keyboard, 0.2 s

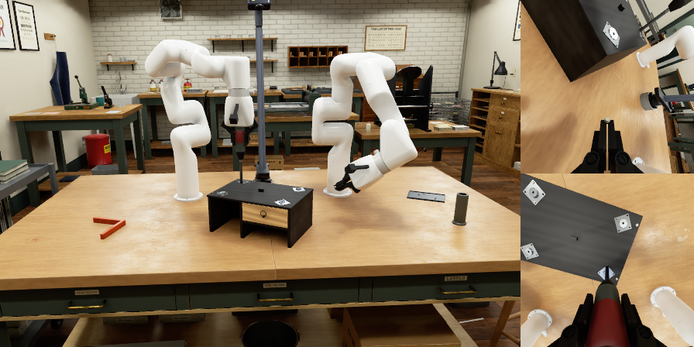R -76 276 1428, -1 100 -1, -99 -1 16, 36. L 290 450 1406, -78 56 28, -27 -70 66, 2. Camera 585, 0 27 96, 100 1 0

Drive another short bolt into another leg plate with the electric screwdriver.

R> x36 L> a44 r5 w15 k9 e7 j7 x2
